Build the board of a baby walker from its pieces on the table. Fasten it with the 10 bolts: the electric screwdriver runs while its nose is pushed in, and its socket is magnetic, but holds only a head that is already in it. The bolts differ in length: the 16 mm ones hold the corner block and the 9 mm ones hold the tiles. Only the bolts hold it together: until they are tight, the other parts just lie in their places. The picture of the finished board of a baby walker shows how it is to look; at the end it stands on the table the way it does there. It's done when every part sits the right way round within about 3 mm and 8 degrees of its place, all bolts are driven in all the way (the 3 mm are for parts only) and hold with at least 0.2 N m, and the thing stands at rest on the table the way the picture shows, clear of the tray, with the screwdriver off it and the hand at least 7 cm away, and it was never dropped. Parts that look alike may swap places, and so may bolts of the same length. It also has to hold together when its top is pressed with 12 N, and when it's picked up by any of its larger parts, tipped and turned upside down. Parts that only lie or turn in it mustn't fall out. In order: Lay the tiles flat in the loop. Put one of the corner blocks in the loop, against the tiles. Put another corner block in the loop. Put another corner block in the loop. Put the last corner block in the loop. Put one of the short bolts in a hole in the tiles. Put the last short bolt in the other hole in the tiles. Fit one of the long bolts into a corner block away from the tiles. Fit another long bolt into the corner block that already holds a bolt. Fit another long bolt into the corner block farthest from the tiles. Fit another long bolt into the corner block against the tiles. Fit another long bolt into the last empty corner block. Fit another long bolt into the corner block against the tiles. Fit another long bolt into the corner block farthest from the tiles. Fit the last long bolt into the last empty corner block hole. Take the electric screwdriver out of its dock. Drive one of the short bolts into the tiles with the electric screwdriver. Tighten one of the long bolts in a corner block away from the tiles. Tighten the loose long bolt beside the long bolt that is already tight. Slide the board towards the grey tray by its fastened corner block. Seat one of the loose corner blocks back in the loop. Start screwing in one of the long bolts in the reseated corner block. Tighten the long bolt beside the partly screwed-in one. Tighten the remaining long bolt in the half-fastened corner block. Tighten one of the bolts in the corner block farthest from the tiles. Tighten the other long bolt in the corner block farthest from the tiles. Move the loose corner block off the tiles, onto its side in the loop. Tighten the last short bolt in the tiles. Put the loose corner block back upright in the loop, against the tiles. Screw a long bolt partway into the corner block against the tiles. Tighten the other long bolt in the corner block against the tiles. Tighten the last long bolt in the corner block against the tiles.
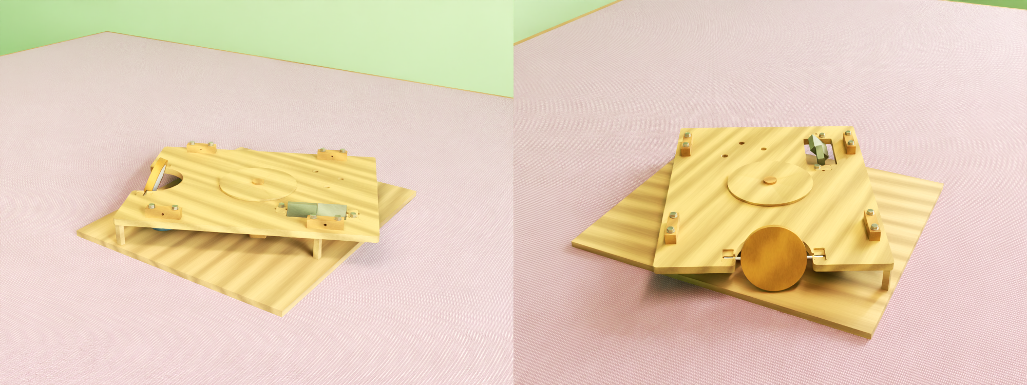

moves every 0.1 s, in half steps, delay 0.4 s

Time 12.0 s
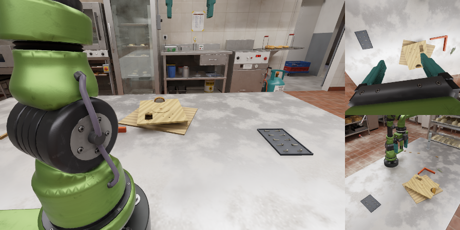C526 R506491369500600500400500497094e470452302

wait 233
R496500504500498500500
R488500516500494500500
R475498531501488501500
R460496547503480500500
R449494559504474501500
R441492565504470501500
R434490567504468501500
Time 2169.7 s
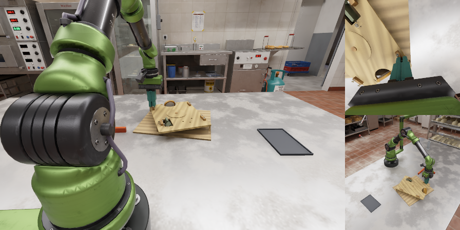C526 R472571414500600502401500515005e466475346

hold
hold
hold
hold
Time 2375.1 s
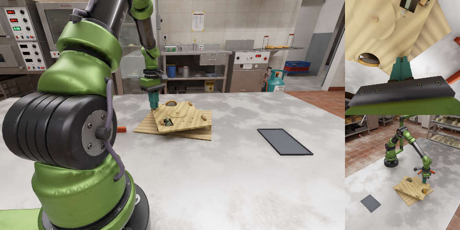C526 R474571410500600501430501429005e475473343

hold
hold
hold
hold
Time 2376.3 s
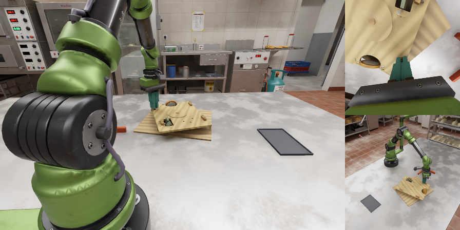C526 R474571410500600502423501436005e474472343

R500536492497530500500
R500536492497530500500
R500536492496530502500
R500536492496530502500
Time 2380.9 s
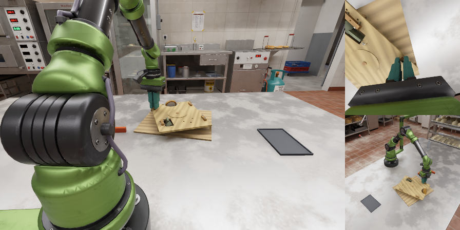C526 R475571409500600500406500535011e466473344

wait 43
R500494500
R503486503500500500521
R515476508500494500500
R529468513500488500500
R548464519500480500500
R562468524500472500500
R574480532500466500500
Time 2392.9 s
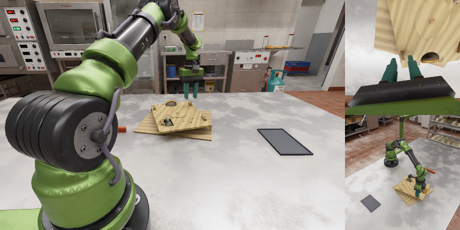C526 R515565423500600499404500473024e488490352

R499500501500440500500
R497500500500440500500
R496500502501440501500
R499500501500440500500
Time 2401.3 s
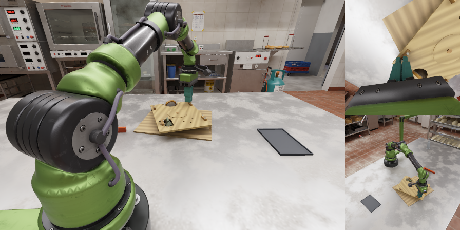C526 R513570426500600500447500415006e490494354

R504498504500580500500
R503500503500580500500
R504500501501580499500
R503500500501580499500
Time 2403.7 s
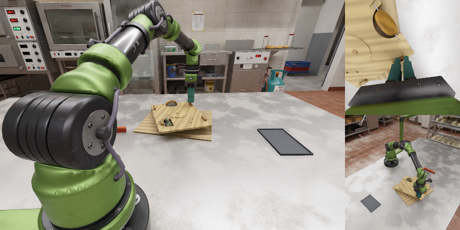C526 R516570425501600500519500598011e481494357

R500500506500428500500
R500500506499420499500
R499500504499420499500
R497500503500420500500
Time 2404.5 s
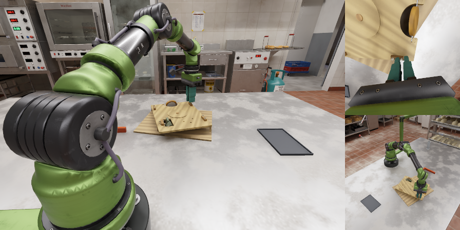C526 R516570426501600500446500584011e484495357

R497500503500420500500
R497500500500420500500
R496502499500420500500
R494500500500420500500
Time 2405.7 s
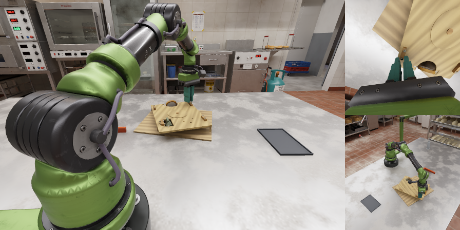C526 R513570426500600500429500430011e490494354

R500500497500420500500
R500500497500420500500
R500502497499424499500
R500502497499438499500
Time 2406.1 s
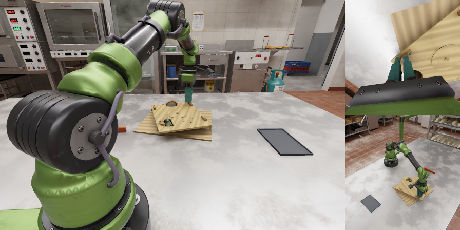C526 R513570425500600500472500404011e492493353

R501500499500456500500
R501500499500476500500
R500500500
hold
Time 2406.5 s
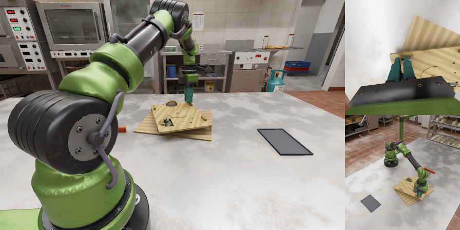C526 R513570425501600500535499406012e493493352

hold
hold
hold
hold
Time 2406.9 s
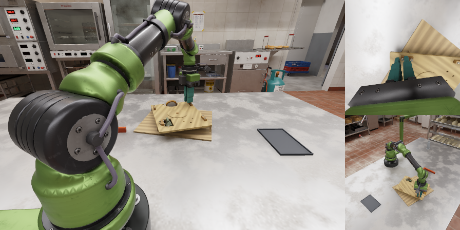C526 R513570424501600500549499413011e494493351

hold
hold
hold
hold
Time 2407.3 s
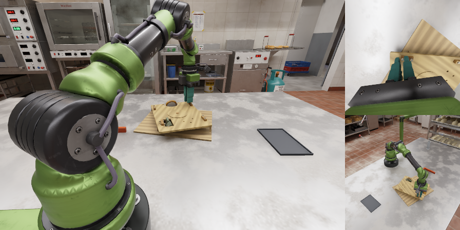C526 R513570424501600500548499412011e494493352

hold
hold
hold
hold
hold
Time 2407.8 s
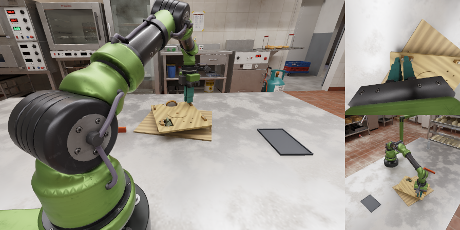C526 R513570424501600500548499412011e494493352

R501502499501500501497
R501502499501500501508
R500500500500500500500
hold
R499500501500500500497
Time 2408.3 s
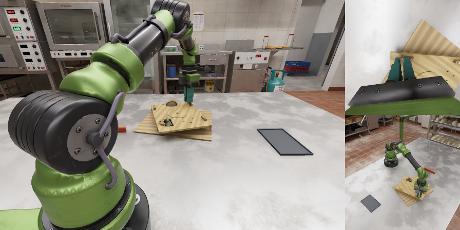C526 R513570424501600500548499412011e494493352

hold
hold
hold
hold
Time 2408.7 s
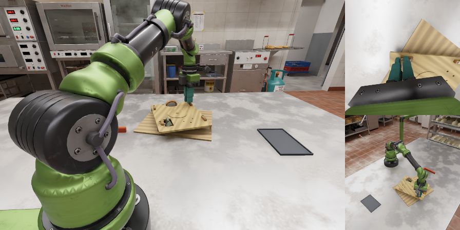C526 R513570424500600500548500412010e494493351

hold
R500500500500506500500
R500500503500520500500
R500500503500540500500
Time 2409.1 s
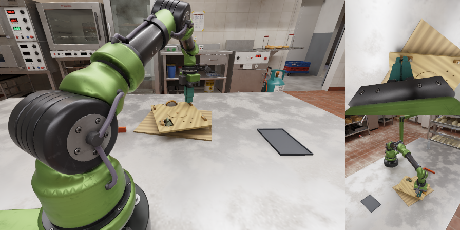C526 R513570424500600500548500412006e494493351

R500500503500560500500
R499500504500574500500
R499500504501580499500
R500502506501580499500
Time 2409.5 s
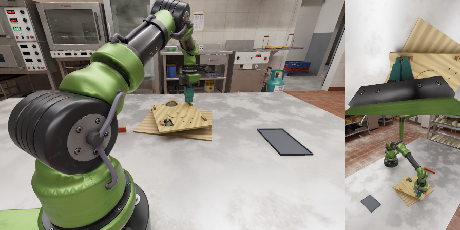C526 R513570424500600500539500408006e494493352

R502502504500580500500
R502502504501580501500
R503502503501580501500
R503500503500580500500
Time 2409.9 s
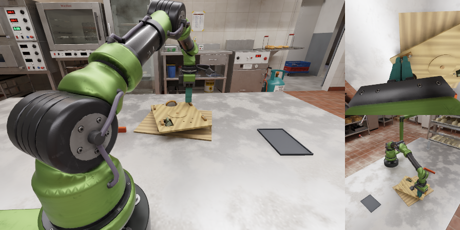C526 R513570425500600500493500400006e492493353

R503500503500580500500
R503500503500580500500
R504500501500580500500
R503500500500580500500
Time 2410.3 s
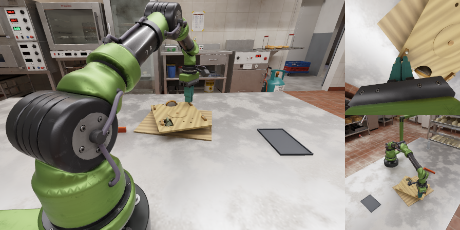C526 R513570426500600500439500421006e490494354

R504500498501580499500
R506500497500580500500
R506500497500580500500
R504498498500580500500
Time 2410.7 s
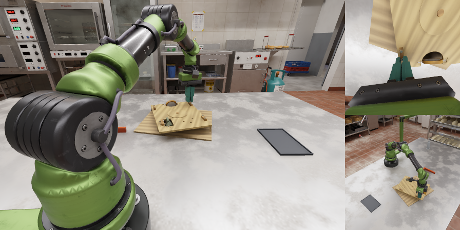C526 R514570426500600500403500475006e488495355

R504500498500580500500
R504500498500580500500
R503500497500580500500
R503500497500580500500
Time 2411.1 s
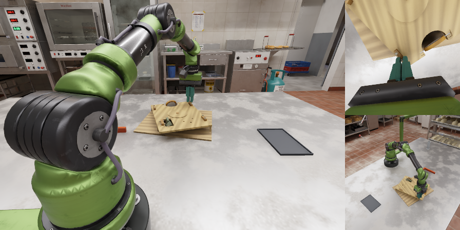C526 R515570426501600500406500533006e486495356

R503500497500580500500
R503500497500580500500
R501500496501580499500
R503502497501574499500
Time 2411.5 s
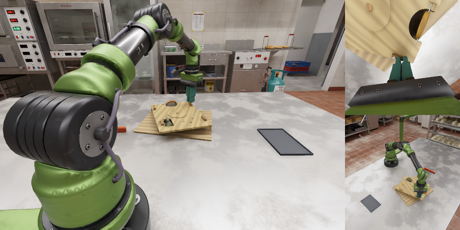C526 R516570426500600500441500580006e484495357

R503500497500558500500
R501500499500540500505
R501500499
hold
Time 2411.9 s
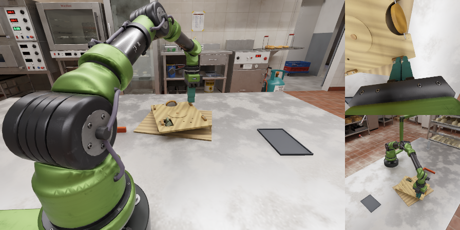C526 R516570425501600500495500600006e482495357

R501500499500500500500
R500500500
hold
R499500501500494500500
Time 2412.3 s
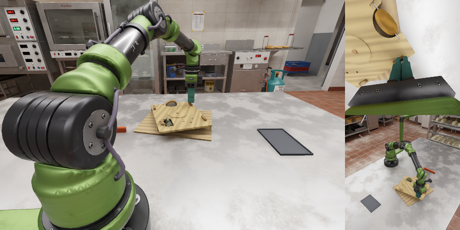C526 R516570424500600500519500598006e480495357

R499502501500478500500
R499502501500460500500
R499500504499440499500
R499498504500426500500
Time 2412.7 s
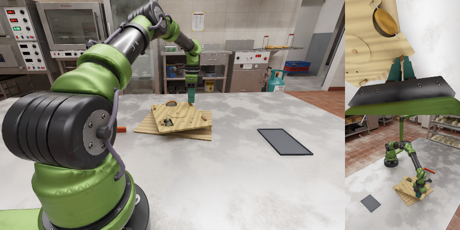C526 R516570424500600500519500598011e481495357

R499500504500420500500
R499500504500420500500
R496500504500420500500
R499500501500420500500
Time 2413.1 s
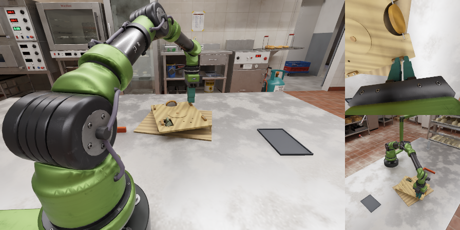C526 R516570425501600500485500599011e482495357

R499500501500420500500
R499500501499420499500
R497500503499420499500
R494500503500420500500
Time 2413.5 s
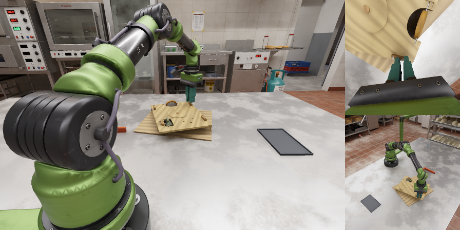C526 R515570426500600500432500573011e484495357

R494500500500420500500
R496498499500420500500
R496498499500420500500
R496498499500420500500
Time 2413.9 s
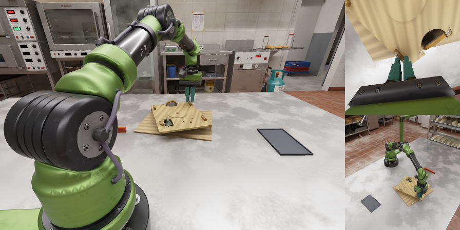C526 R515570426501600500403501523011e486495356

R496498499499420499500
R497498497499420499500
R496500496500420500500
R498500496499422501500
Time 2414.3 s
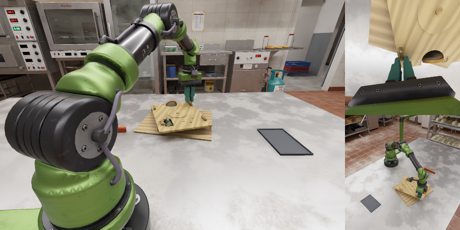C526 R514570426500600501406500465011e488494355

R498500496500422500500
R498500496500420500500
R498498496500420500500
R501500496499420499500
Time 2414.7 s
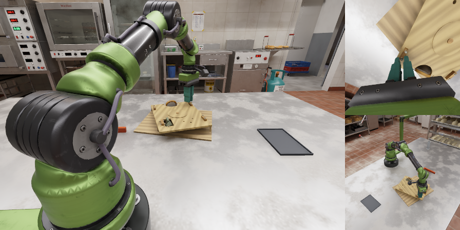C526 R513570426501600500436501423011e489493354

R501500496500420500500
R500500497500426500500
R501500499500440500500
R501502499500460500500
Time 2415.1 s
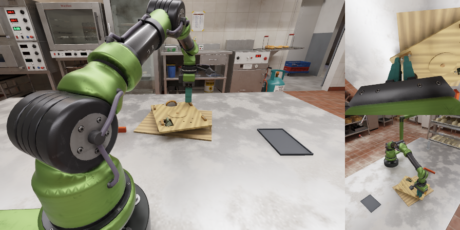C526 R513570425500600500497500400011e492493352

R501502499500482500500
hold
hold
hold
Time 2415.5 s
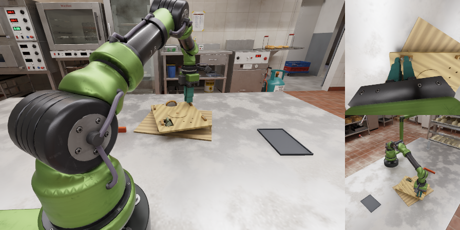C526 R513570424500600500544500410011e494492351

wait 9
R500500500500500500497
hold
R500500500500500500508
hold
R500500500500500500497
hold
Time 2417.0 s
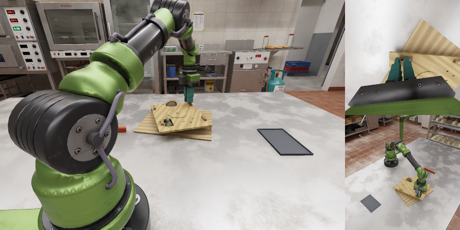C526 R513570424500600500548500412011e494492351

hold
R500500500500500500497
hold
hold
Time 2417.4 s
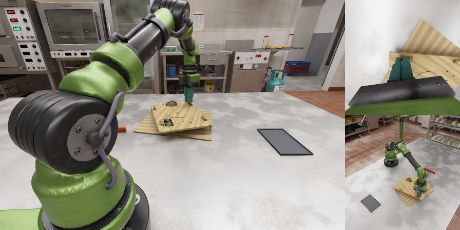C526 R513570424500600500548500412007e494492351

R500500500500504500500
R500500500500518500500
R501500501500538500500
R500500503500560500500
